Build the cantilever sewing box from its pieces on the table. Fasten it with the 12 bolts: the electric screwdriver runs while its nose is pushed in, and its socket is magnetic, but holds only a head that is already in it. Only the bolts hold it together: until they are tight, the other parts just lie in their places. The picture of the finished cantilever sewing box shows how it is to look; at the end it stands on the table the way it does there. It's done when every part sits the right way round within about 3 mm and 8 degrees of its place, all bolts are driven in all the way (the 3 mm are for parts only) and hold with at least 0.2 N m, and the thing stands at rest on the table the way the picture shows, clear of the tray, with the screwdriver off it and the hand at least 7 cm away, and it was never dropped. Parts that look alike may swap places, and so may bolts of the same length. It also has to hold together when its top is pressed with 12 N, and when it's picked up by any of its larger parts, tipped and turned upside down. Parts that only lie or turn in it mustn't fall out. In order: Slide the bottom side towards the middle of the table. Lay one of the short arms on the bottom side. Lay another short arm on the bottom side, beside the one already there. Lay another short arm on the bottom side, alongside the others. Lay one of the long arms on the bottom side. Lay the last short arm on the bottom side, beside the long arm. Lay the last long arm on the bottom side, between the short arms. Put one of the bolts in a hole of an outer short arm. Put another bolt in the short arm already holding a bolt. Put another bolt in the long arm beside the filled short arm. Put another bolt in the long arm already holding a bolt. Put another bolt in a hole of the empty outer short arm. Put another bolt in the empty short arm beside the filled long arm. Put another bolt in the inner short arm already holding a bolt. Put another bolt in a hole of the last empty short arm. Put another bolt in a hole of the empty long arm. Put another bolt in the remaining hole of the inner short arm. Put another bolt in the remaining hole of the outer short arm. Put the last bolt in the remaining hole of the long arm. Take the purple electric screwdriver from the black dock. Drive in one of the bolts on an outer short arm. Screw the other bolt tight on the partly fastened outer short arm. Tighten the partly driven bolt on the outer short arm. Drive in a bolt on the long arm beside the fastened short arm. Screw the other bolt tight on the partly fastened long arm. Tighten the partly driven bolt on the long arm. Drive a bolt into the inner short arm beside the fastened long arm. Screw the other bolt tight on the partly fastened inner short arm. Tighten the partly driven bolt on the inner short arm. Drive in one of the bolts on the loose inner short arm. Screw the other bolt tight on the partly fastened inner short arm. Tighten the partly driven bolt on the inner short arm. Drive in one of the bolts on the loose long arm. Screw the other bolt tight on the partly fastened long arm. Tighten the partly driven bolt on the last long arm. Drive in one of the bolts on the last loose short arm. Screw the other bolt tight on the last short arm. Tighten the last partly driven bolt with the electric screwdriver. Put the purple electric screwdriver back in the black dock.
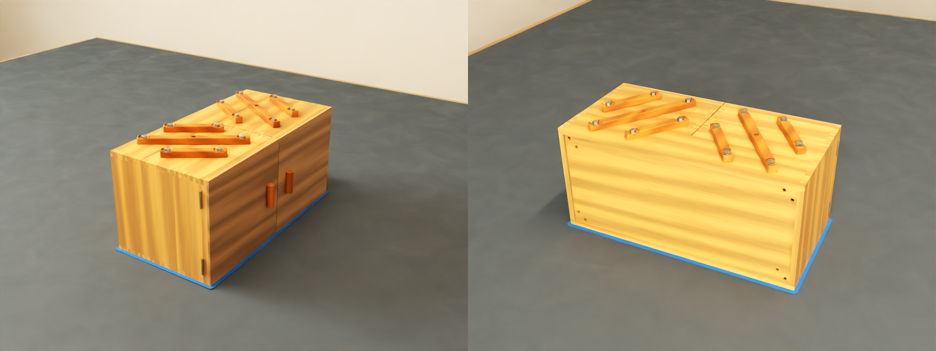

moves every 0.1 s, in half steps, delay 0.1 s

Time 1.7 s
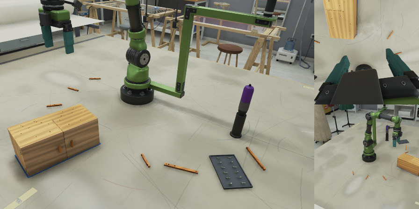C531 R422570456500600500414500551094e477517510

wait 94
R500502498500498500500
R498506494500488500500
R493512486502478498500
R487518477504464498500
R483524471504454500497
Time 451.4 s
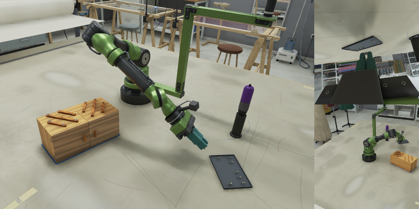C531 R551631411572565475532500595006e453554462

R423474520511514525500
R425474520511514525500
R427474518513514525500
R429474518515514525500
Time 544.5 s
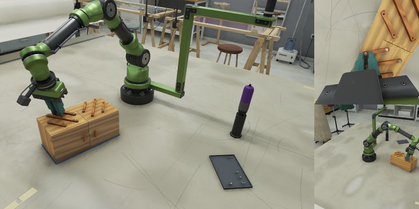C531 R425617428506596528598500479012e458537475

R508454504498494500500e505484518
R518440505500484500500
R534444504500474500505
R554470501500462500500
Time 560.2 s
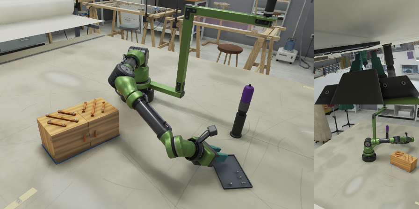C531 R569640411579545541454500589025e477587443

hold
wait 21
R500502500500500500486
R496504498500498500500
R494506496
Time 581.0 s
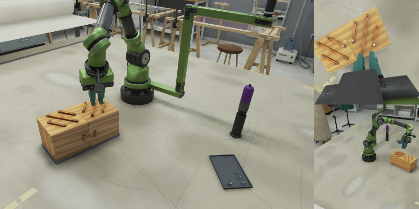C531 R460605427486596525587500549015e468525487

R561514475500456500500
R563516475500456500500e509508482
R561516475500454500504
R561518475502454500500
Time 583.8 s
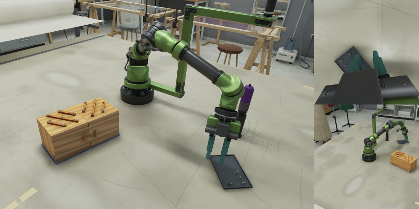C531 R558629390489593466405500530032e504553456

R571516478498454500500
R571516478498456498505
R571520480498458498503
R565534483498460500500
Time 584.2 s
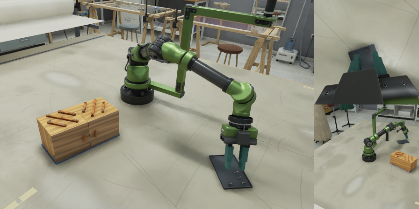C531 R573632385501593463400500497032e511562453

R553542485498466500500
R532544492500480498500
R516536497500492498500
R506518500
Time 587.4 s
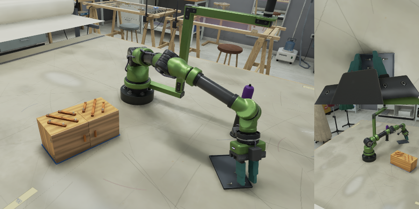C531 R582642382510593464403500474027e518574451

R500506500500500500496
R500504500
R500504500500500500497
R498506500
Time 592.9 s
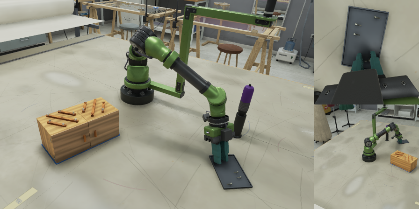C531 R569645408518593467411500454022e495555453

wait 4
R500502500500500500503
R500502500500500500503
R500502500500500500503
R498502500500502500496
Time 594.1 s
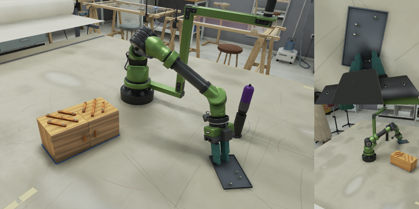C531 R569645408517593467411500454027e495555453

R502474500510512505500
R502474502520524509500
R502482506533536512500
R502490508539542512500
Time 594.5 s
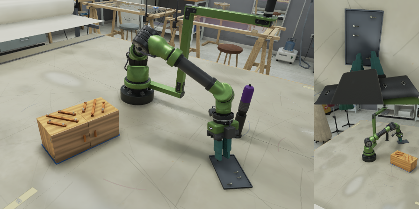C531 R569641408509597476406500466023e498555453

R503496510540544508500
R502498508542544506500
R502500506542544502500
R502500504542544498505
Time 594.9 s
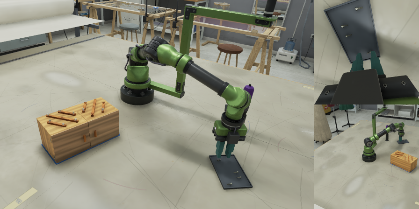C531 R569640410500600505400500498023e507563451

R500502502542544496500
R502500504542544492500
R502500504539544488497
R502500500539544486500
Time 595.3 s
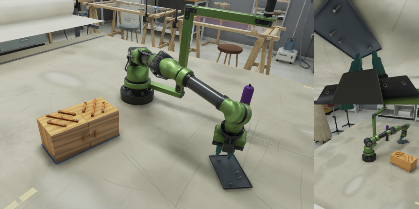C531 R570640411512593534405501531028e512575449

R500500500537544482500
R500500502535544478500
R498502500535544476500e421526478
R498504500533544472500
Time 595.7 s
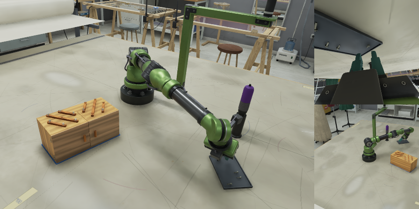C531 R570640411538578550420501560025e506582445

R496502500531544470500
R496500500526544469500
R496500500523540471500
R496498500515530477500
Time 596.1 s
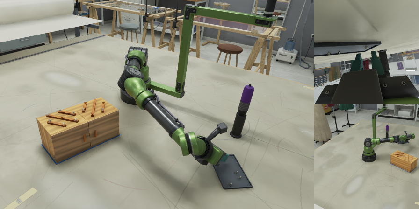C531 R569640411569555547443500582025e486588442

R496498500509520484500
hold
hold
R500500500500500500500
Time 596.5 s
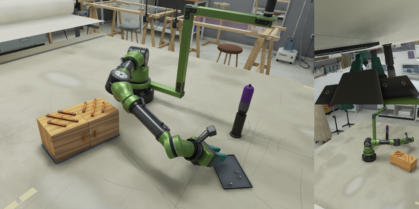C531 R569640411579545541454500589025e474592443

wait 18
R500502500500500500487
R498502500
R496504498
R496504498
hold
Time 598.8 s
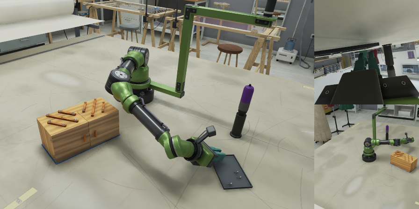C531 R568640411579545541454500589012e474592443

R498502498
R498504498
hold
R500504500
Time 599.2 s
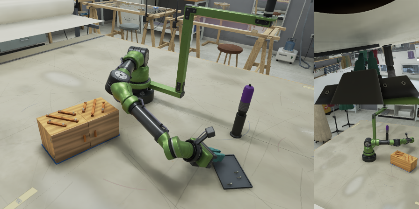C531 R568641410579545541454500589012e474593443

R500506500
R500508500
R500506500
R502506500
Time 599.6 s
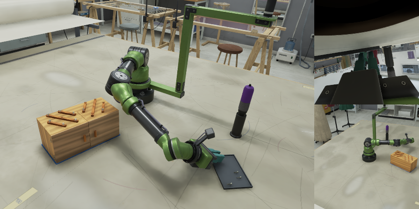C531 R568642410579545541454500589012e474593443

hold
R500504500
hold
R500504500
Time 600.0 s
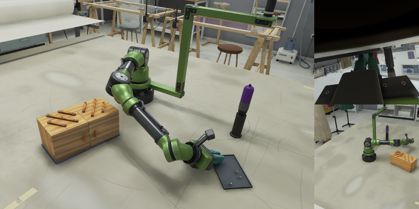C531 R568643410579545541454500589012e474594443

R500502500500500500488
R500502500
hold
hold
hold
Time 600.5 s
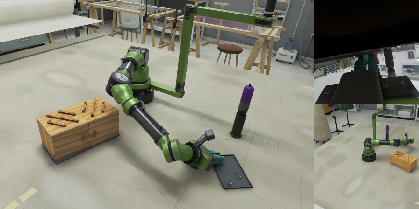C531 R568644410579545541454500589007e474594443

R500502500500500500500
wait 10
R498498500
R494484502498502502500
R484468503496506506500
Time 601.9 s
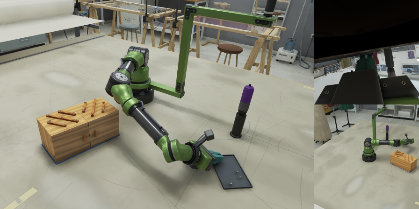C531 R567643410579545541454500589006e474594443

R462458504495514512500
R442456509493520518500e425428528
R432460511491524522500
R429466514493524524500
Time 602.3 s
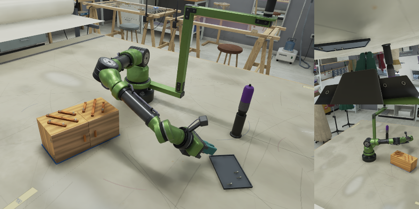C531 R558635412578555529465500594006e463582446

R429470514495524524500
R428474512495526526500
R428476512495526526500
R426476512495524526500
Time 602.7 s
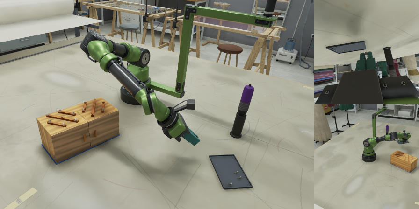C531 R543628414570570512484500599006e452563457

R425476512497524526500e491422563
R425476512499526526500
R427478516501526526500
R429478518503526528500
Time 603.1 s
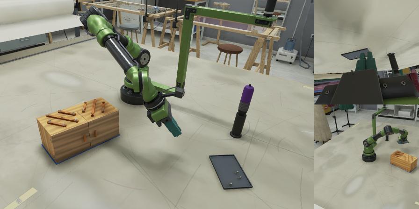C531 R527623417557582498503500600006e450545471

R429474516503526528500
R428472512505526526500e529448559
R426474512507526526500
R425476512507524526500
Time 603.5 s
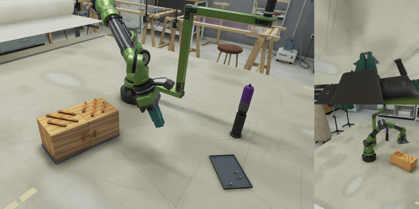C531 R512618420538592491523500597006e456531485

R425480512507524526500
R426482510509526526500
R426480508511526525500e525484521
R424476506511526523500
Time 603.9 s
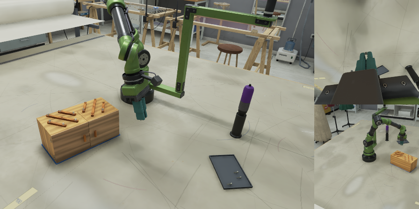C531 R496613422519598492541500591006e463524493

R424478508513526523500
R428478508513526523500
R428480508515526523500
R426480508517526521500
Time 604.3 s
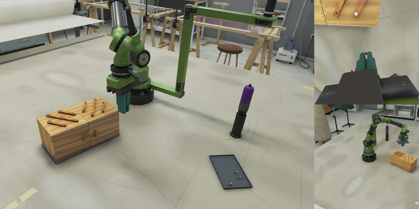C531 R480609424501600499558500582006e467522496

R424478508517526521500
R424480506517526521500
R426488506519526519500
R434502505517522515500e476520467
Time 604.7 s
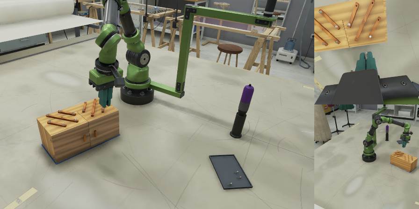C531 R464604425488598513572500569006e467523492

R456520502512514509500
R478528501506508506500
R492518500
R498506500
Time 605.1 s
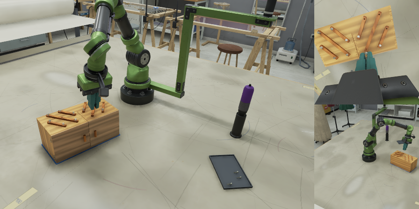C531 R455608426483596522579500561006e463527487

hold
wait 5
R500502500
R500506502
R500510502
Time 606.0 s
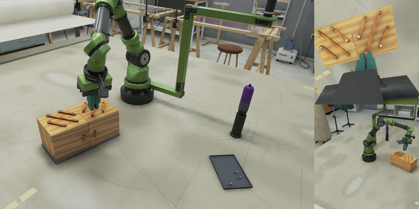C531 R455609426483596522579500562006e462527486

R500512502
R500512500
R500510500
R500510500
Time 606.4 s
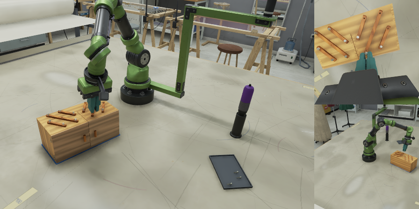C531 R455611426483596522579500562006e462528486

R500510500
R500510500
R500508500
R500508498
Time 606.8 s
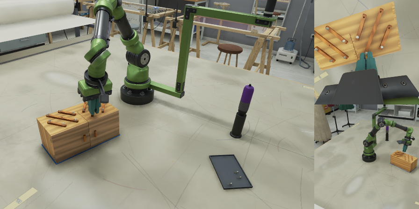C531 R455613426483596522579500561006e462528485

R498506500
R498504500
R500504500
R500504500
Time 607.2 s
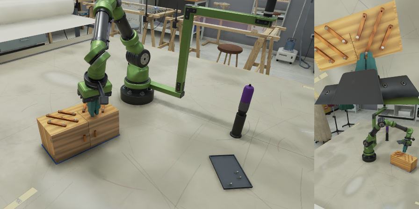C531 R455614426483596522579500561006e461529485

R500504502
hold
R500502500
hold
R500502500
R500504500
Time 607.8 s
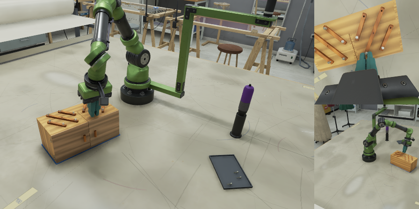C531 R455615426483596522579500562006e461529485

hold
R498500498
R498500500
R498500502
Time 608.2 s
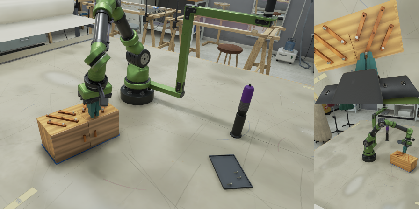C531 R455616426483596522579500562006e461529485

R500500502
R502500502
hold
R502500502
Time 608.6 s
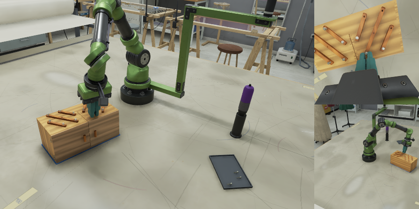C531 R455616427483596522579500562006e461529485

R502500500
hold
R500502498
R498504500
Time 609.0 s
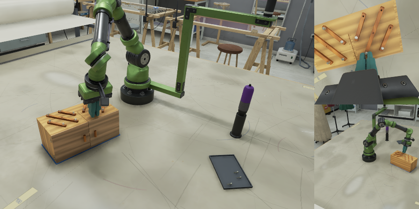C531 R455616427483596522579500561006e461529485

R500504500
hold
R502502500
hold
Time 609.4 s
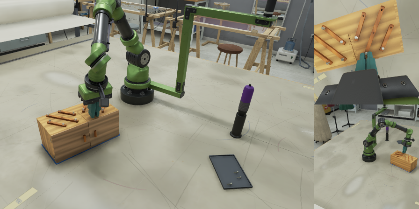C531 R455616427483596522579500561006e461529484

R500502502
hold
R500502500
hold
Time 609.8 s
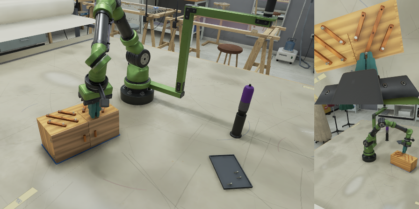C531 R455617427483596522579500562006e461529485

hold
hold
hold
hold
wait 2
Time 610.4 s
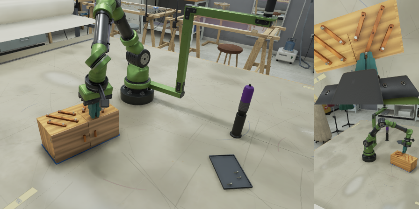C531 R455617427483596522579500562006e461529484

hold
hold
R500500500
R498498500
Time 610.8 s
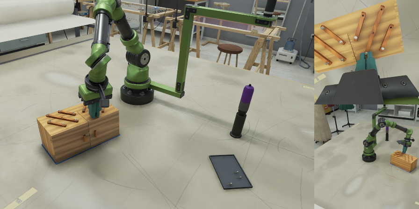C531 R455617427483596522579500562006e461529484

hold
hold
hold
R500502500
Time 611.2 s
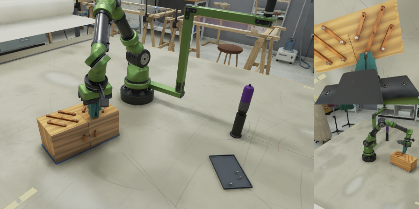C531 R455616427483596522579500562006e461529484

hold
R500502498
R500502498
hold
